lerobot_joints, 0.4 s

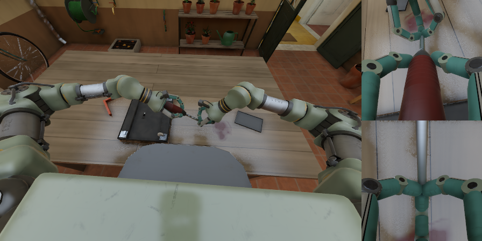R joints 64 44 -79 117 -120 72 -101, 422 -69 841, 1 53 -85, 86 -44 -26, 0, tips 0 -8 131, 7 4 131, -7 4 130. L joints 72 49 -89 116 -84 41 -128, 423 32 917, 0 -83 -56, -98 -12 17, 25, tips 0 22 145, 15 -12 144, -18 -7 144. Torso joints 343. Base. Camera 95 5 1363, 53 4 -85, 7 -100 0
{"right_j1.pos": 63.6, "right_j2.pos": 43.7, "right_j3.pos": -78.9, "right_j4.pos": 116.9, "right_j5.pos": -120.0, "right_j6.pos": 72.2, "right_j7.pos": -100.8, "right_grip.pos": 0, "right_thumb_x.pos": 0.0, "right_thumb_y.pos": -7.9, "right_thumb_z.pos": 131.3, "right_index_x.pos": 6.9, "right_index_y.pos": 4.4, "right_index_z.pos": 131.4, "right_middle_x.pos": -6.6, "right_middle_y.pos": 3.8, "right_middle_z.pos": 130.5, "left_j1.pos": 72.2, "left_j2.pos": 48.8, "left_j3.pos": -88.8, "left_j4.pos": 116.5, "left_j5.pos": -84.4, "left_j6.pos": 40.6, "left_j7.pos": -128.3, "left_grip.pos": 17, "left_thumb_x.pos": 0.0, "left_thumb_y.pos": 21.9, "left_thumb_z.pos": 145.1, "left_index_x.pos": 14.5, "left_index_y.pos": -12.2, "left_index_z.pos": 144.3, "left_middle_x.pos": -18.5, "left_middle_y.pos": -7.4, "left_middle_z.pos": 144.5, "t1.pos": 343.3, "forward.pos": 0.0, "left.pos": 0.0, "turn_left.pos": 0.0}

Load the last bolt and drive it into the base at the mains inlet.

{"right_j1.pos": 63.6, "right_j2.pos": 43.7, "right_j3.pos": -78.9, "right_j4.pos": 116.9, "right_j5.pos": -120.0, "right_j6.pos": 72.2, "right_j7.pos": -100.8, "right_grip.pos": 0, "right_thumb_x.pos": 0.0, "right_thumb_y.pos": -7.0, "right_thumb_z.pos": 130.4, "right_index_x.pos": 4.5, "right_index_y.pos": 2.8, "right_index_z.pos": 128.9, "right_middle_x.pos": -5.1, "right_middle_y.pos": 2.7, "right_middle_z.pos": 129.6, "left_j1.pos": 72.2, "left_j2.pos": 49.7, "left_j3.pos": -88.4, "left_j4.pos": 116.7, "left_j5.pos": -83.5, "left_j6.pos": 40.9, "left_j7.pos": -124.6, "left_grip.pos": 7, "left_thumb_x.pos": 1.0, "left_thumb_y.pos": -0.1, "left_thumb_z.pos": 133.1, "left_index_x.pos": -9.4, "left_index_y.pos": 9.8, "left_index_z.pos": 123.3, "left_middle_x.pos": 5.6, "left_middle_y.pos": 3.5, "left_middle_z.pos": 129.5, "t1.pos": 343.3, "forward.pos": 0.0, "left.pos": 0.0, "turn_left.pos": 0.0}
